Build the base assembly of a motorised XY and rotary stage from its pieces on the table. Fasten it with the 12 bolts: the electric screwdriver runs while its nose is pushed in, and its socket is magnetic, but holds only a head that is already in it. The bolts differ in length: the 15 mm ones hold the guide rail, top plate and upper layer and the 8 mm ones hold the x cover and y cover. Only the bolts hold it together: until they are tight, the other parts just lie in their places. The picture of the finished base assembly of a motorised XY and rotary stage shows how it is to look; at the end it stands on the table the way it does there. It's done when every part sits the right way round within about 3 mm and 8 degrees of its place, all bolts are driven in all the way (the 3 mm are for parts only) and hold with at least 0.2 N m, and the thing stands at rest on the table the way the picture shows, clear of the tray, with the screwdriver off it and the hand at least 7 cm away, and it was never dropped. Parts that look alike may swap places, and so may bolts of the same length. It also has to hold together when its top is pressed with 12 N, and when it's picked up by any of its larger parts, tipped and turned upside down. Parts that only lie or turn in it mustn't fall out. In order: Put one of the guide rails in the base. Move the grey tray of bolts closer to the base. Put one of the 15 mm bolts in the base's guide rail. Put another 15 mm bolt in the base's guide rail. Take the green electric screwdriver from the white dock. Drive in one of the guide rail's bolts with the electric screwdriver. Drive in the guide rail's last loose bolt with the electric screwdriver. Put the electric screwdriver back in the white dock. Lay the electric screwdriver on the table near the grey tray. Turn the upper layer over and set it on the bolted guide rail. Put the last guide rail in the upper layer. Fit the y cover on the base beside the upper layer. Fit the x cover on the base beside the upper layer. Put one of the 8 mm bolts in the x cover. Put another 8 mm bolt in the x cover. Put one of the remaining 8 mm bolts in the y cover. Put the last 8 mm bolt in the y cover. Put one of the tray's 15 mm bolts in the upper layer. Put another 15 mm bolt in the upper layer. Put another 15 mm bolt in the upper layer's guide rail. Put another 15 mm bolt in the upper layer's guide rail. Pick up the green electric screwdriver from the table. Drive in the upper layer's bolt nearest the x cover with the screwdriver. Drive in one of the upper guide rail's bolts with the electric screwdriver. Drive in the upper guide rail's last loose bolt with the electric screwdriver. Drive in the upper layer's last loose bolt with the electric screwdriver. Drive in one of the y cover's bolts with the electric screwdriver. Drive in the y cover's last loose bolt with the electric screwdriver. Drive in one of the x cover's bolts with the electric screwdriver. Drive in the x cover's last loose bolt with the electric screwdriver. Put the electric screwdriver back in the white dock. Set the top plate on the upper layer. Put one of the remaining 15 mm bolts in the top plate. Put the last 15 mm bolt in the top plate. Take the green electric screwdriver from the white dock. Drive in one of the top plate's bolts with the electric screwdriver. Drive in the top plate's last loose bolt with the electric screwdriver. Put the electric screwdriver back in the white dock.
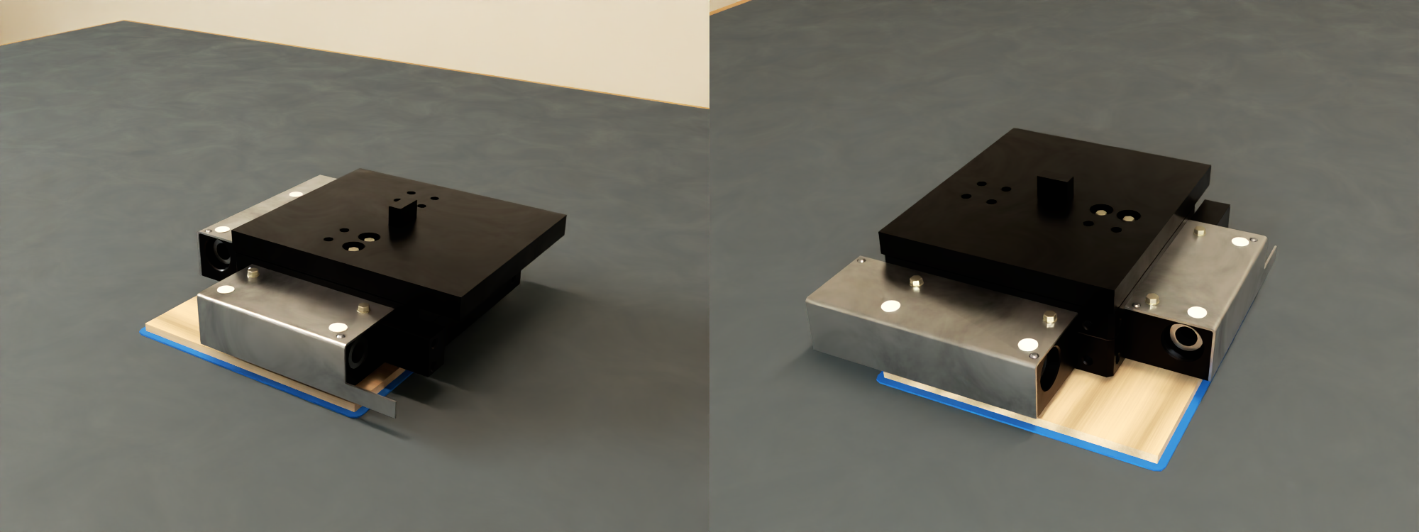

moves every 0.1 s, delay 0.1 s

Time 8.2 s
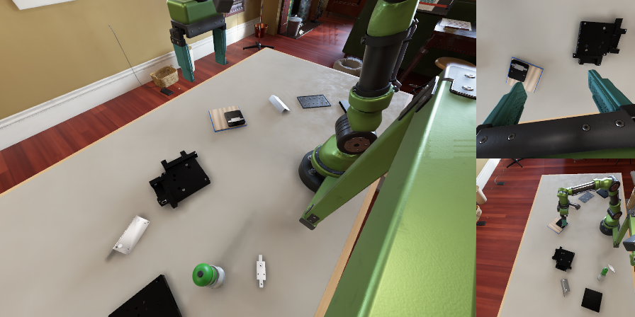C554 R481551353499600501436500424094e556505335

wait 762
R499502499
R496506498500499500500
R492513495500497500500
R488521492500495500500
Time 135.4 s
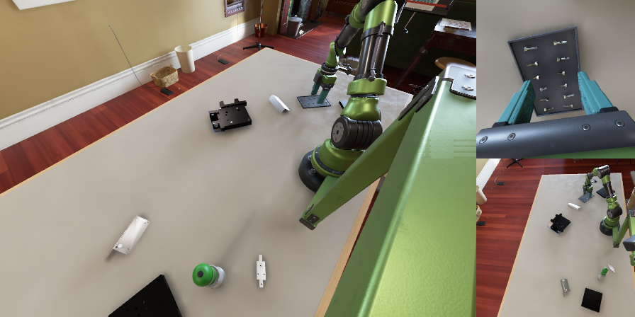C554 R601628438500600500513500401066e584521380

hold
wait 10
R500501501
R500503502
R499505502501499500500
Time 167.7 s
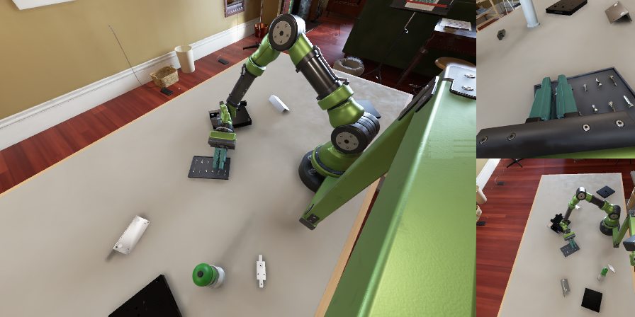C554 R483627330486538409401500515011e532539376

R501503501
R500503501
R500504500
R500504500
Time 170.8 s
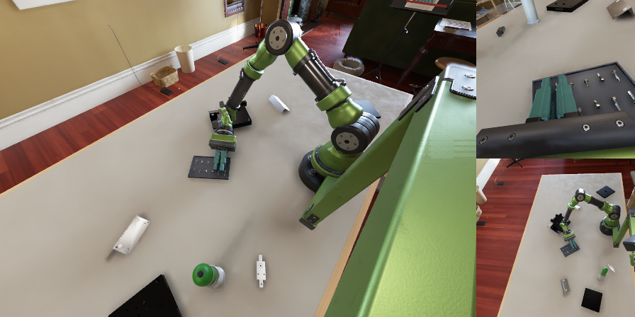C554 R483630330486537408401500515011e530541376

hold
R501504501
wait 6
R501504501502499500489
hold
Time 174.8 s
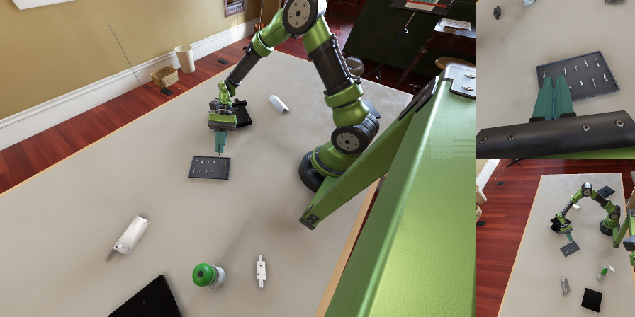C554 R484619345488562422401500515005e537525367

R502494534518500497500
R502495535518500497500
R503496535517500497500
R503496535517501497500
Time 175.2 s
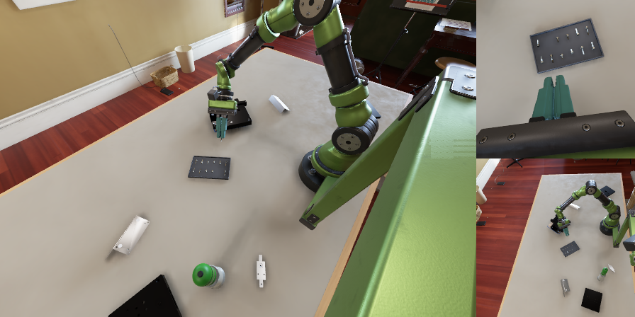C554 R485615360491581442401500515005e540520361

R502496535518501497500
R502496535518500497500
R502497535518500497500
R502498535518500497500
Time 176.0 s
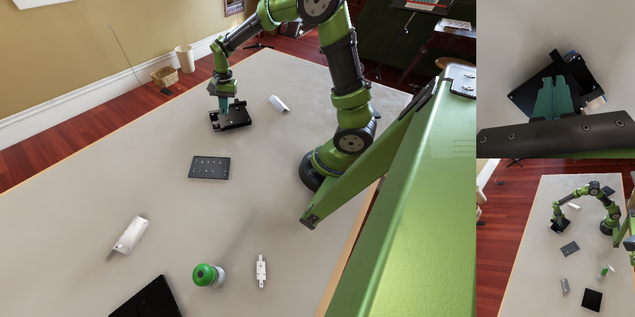C554 R487613392499600493401500516005e540517354

R502513528514500498500
R501516521511500499500
R501517513507500499500
R501516506
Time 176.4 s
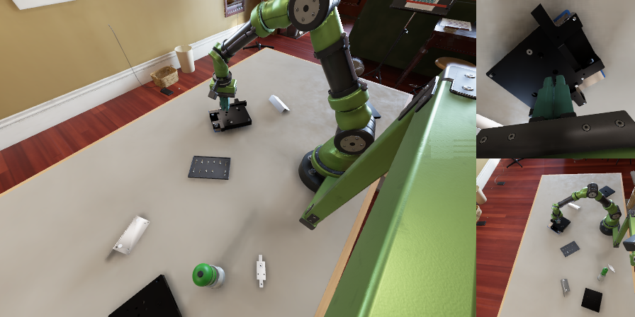C554 R488618404502599514401500517005e535519353

R500512502501500500500
R500508501
R500505500
hold
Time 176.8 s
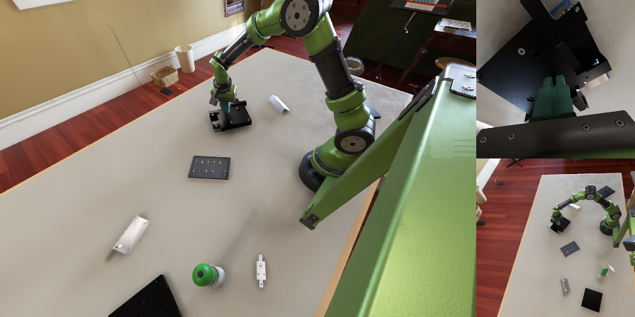C554 R488624406503598517401500517005e533522354

hold
hold
R500500500
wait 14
R499499499
hold
hold
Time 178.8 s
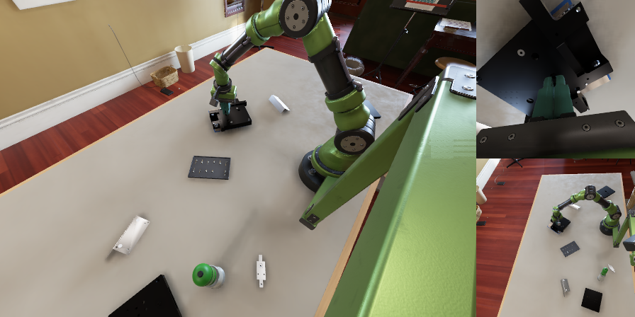C554 R487624406503599517401500517005e533522354

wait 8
R500501500
R500503500
R500503500
hold
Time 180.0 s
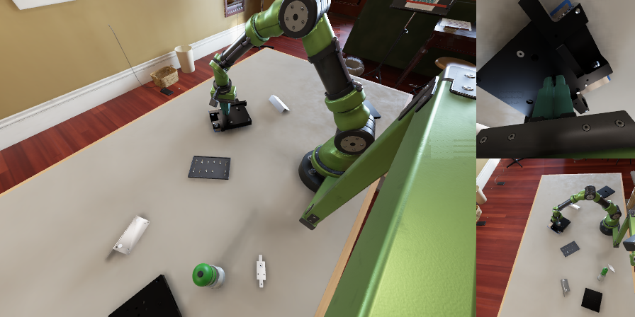C554 R487625406503599517401500517005e532522354

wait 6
R500500500500500500514
R500500500500500500505
hold
hold
hold
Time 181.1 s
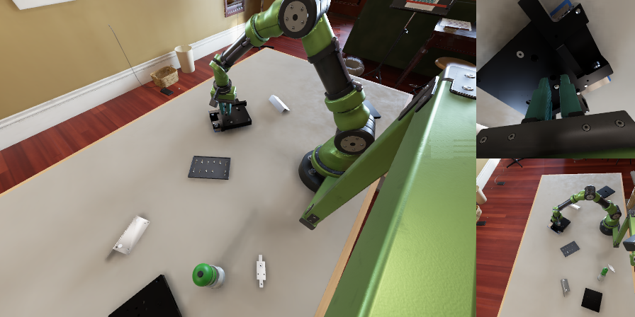C554 R487625406503599517401500517016e532522354

hold
hold
hold
hold
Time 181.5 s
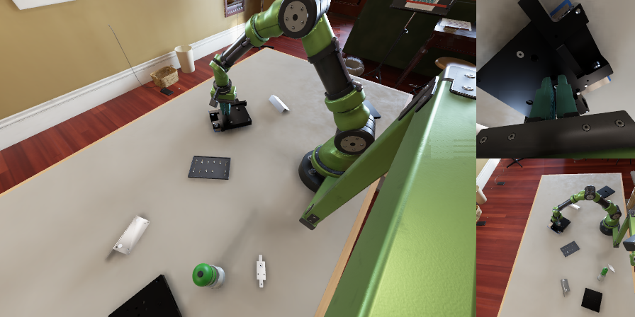C554 R487625406503599517401500517010e532522354

hold
hold
hold
hold
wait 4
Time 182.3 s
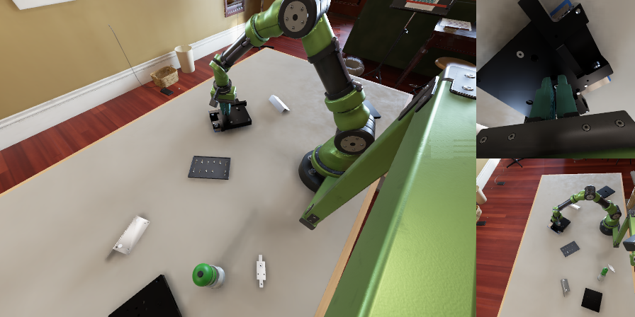C554 R487625406503599517401500517010e532522354

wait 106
R500499500
R500497500
R500494500
R500491500
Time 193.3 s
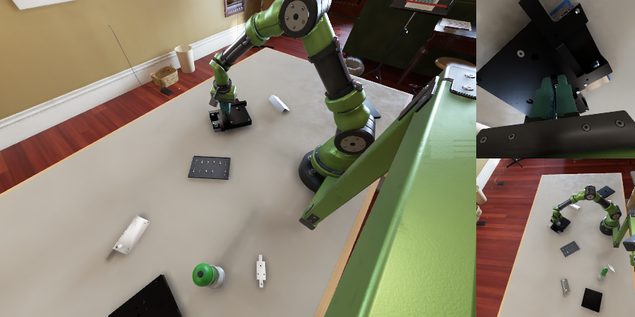C554 R487623406503599517401500517010e533522354

R500489497
R500488493
R500489484499500500500
R500491474498500500512
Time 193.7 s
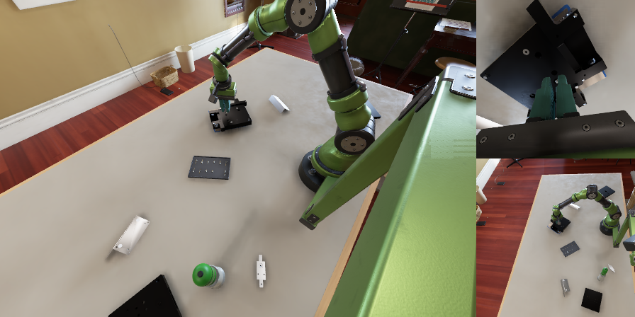C554 R488619403503599517401500517010e534520352

R501495464497500500500
R501498456497500500500
R501501453497500501500
R502502452497500501500
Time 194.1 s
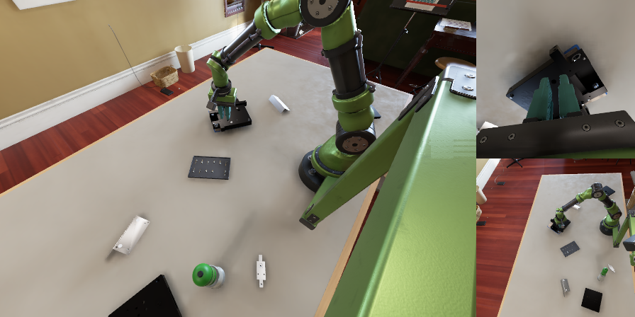C554 R488617386502599513401500517022e538515345

R502503451496501500500
R502504452496501500500
R502504452497500500500
R502505452497500501500
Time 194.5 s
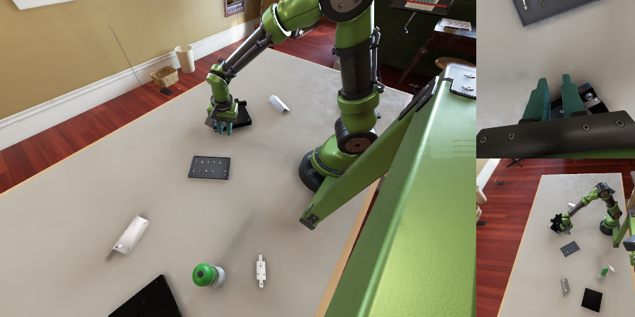C554 R489619365501600508402500518022e542511338

R501506453496500501500
R501507453496500500500
R501509456497500500500
R501511462497500501500
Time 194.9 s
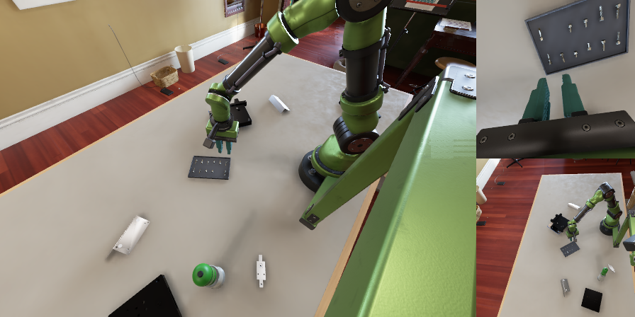C554 R489621344500600503402500517022e544510332

R499512471
R499513480
R499511489499500500500
R498507496
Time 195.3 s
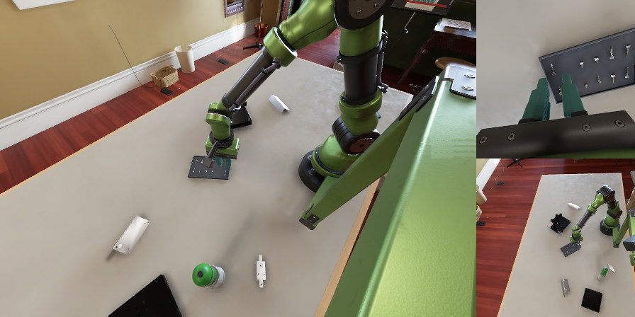C554 R489627333500600501402499517022e541511328

R498504500
hold
hold
hold
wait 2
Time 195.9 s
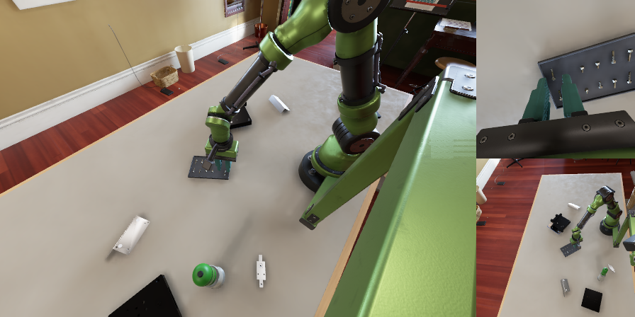C554 R489628332499600500402499518022e540512328

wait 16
R500500500500500500497
R500500500500500500508
R501500500
R501501501
R501502502500500500497
R502503501
R502503500
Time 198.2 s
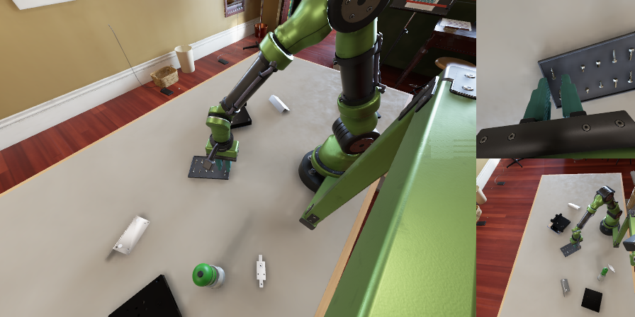C554 R489629333499600500402499518020e540512329

R501503500
R500503500500500500497
R500504500
R500504500500500500497
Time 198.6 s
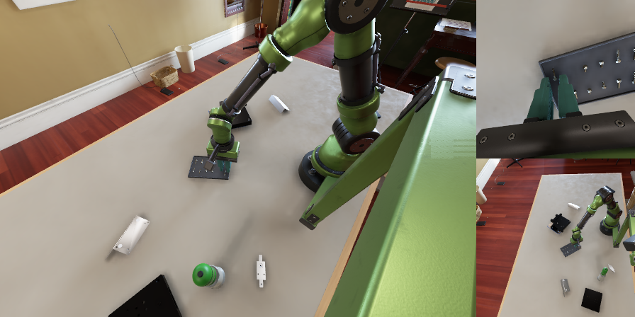C554 R489630333499600500402499518014e539513329

R500503500
R500502500500500500497
hold
R500500500500500500497
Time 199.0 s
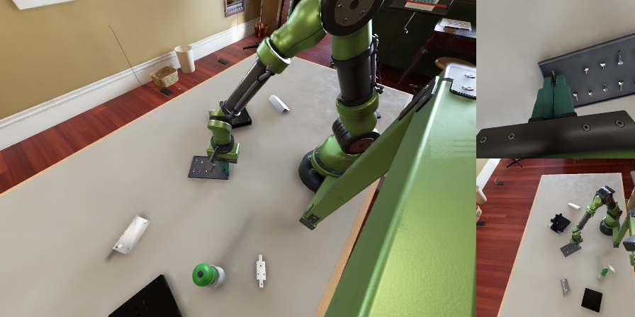C554 R489632333499600500402499517006e538513329

hold
hold
hold
R500500500
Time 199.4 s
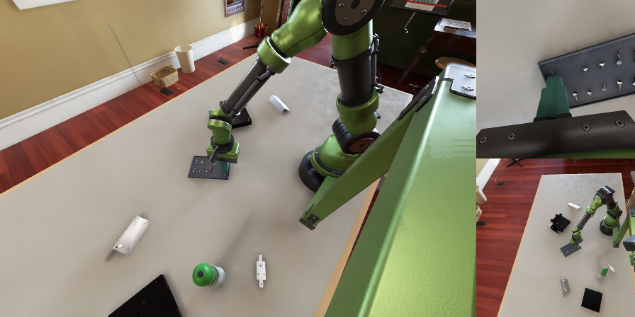C554 R489631333499600500402499517000e538513329

hold
hold
hold
hold
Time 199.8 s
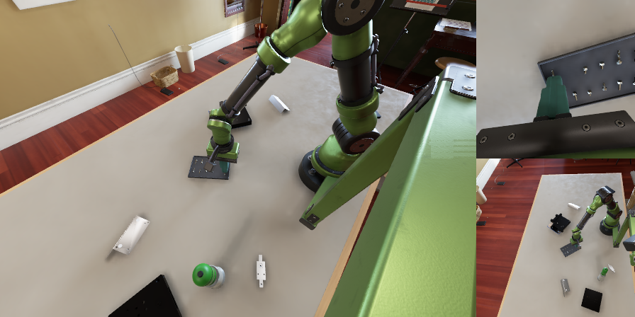C554 R489631333499600500402499517000e538513329

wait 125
R500499500
R500497500500500500510
R500494500
R500491500499500500500
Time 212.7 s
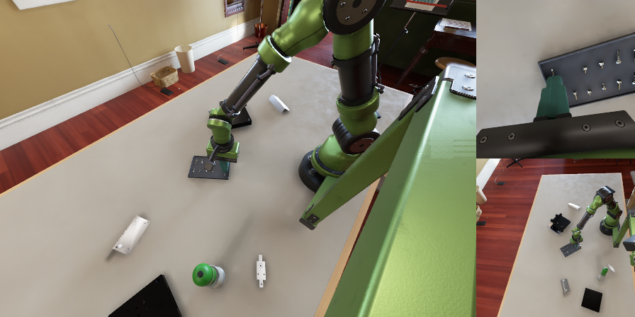C554 R489630333500600500402499518000e538513329

R500490501496500501500
R500491501493500501500
R500494502489500502500
R499497502486500503514
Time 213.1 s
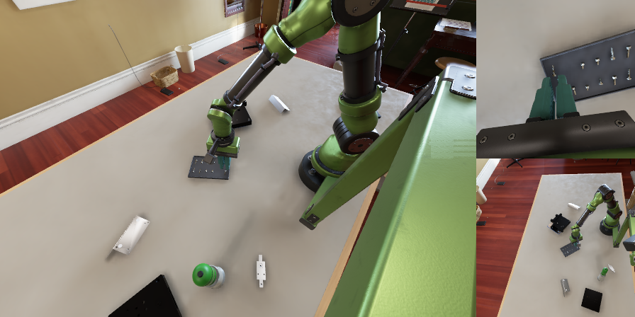C554 R489626333498600493402499517010e542511331

R500499503484500503500
R500500503483499503500
R500499503482499503500
R500499503482500503500
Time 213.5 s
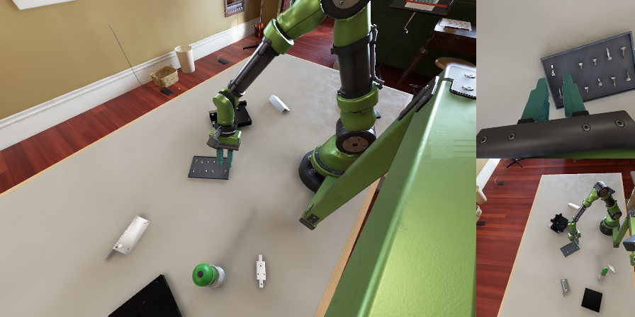C554 R489626334494595469401499517024e542512341

R499499503482500503500
R499498503482500503500
R500498504483500503500
R500498504483499503500
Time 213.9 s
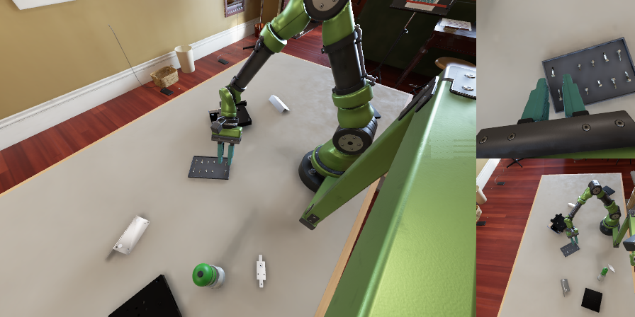C554 R489625336490582444402500517024e541516353

R500498504482499503500
R500498504482500503500
R500497504482500503500
R500497505483500504500
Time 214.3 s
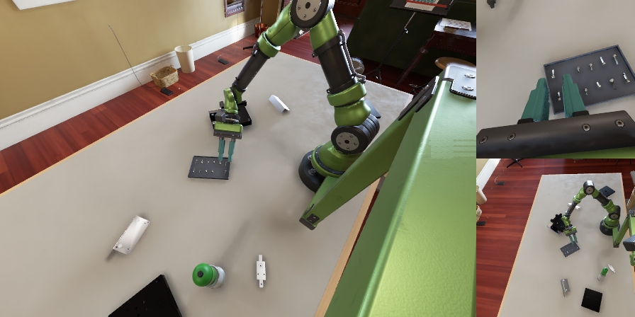C554 R489624338487564424401500517024e540523366

R500498505484500503500
R500500504485500502500
R500503503488500502500
R500505503492500502500
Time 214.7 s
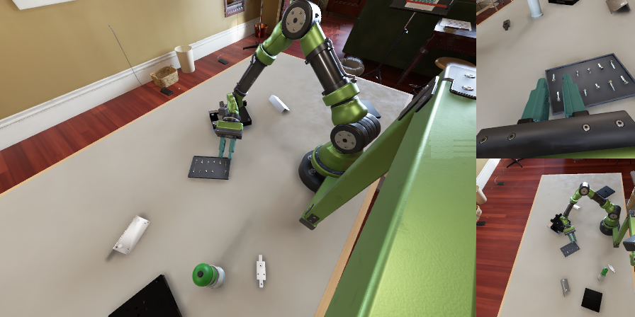C554 R489624340485543411401500516024e539533377

R500505501496500501500
R500505500
R500503500
R500502500500500500500
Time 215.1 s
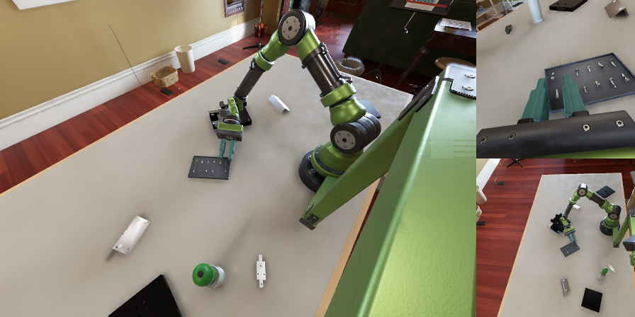C554 R489626340484538409401499517024e539538381

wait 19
R500500500500500500487
hold
R500501500
R500503499500499500500
R501503499
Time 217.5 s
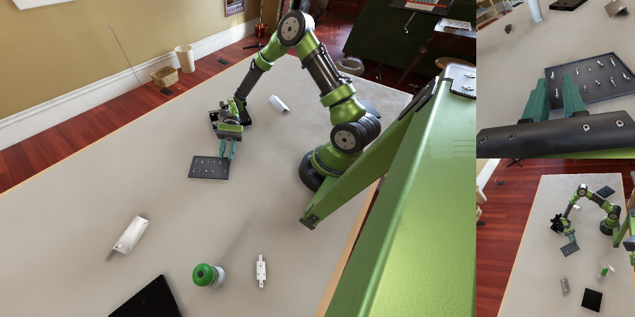C554 R489626340484538409401499517024e538539382

R501503499500499500500
R501503500
R500503500500499500500
R500503500
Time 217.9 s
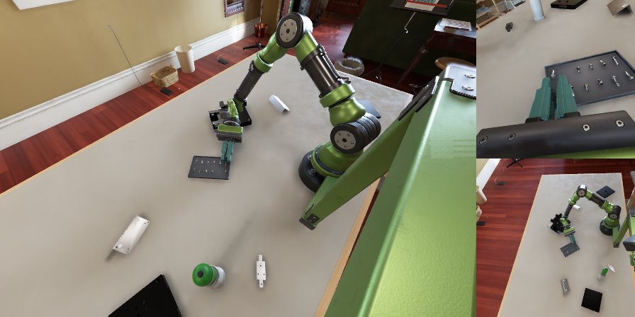C554 R490628340486538409401499515011e538540382

R500503499
R499503500
R498502500
hold
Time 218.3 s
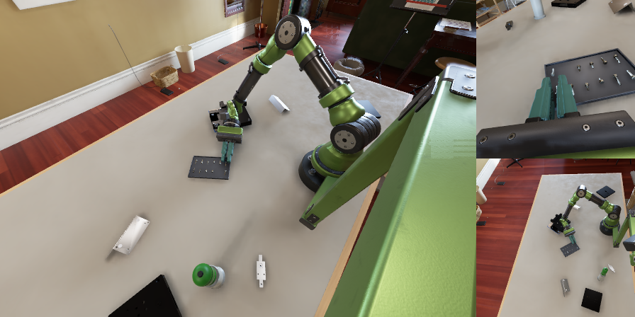C554 R489629340486538409401499514011e537541382

R498500500500500500500
R498501501
hold
R499502501
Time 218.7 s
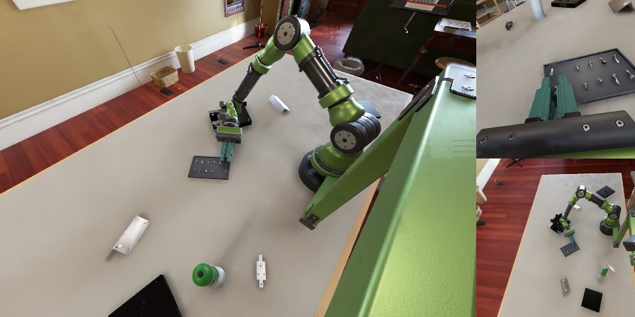C554 R489629340487538408401500514012e537541382

R499503502
R500504502
R500505503
hold
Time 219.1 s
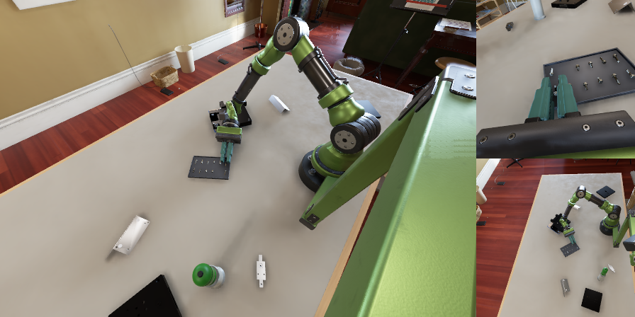C554 R489629340487537408401500514012e536542383

hold
hold
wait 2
Re496499496
hold
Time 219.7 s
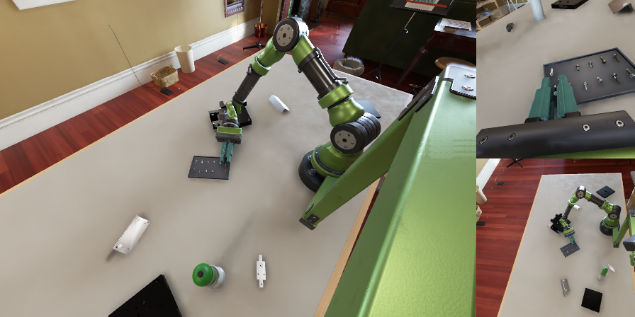C554 R489629340487536408401501514012e536542383

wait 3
R500505503
R500506503503500501500
R500506504
R501505503503500501500
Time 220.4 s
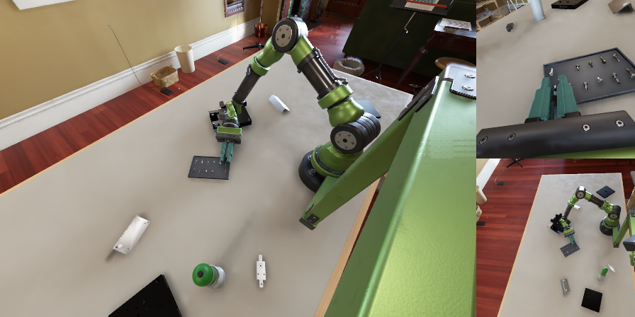C554 R489630340487537408401500514010e535542382

R501506503
R501506503
R501507502
R502507502
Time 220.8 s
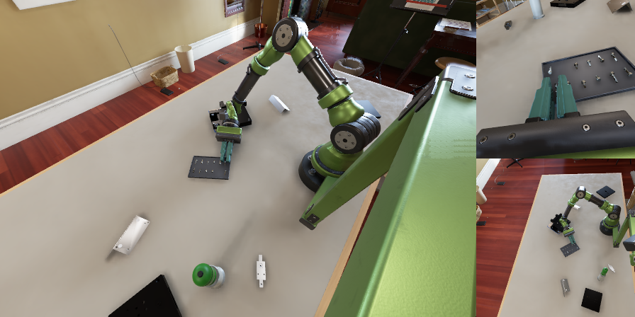C554 R488630341486537408401499514011e536542382

hold
hold
hold
hold
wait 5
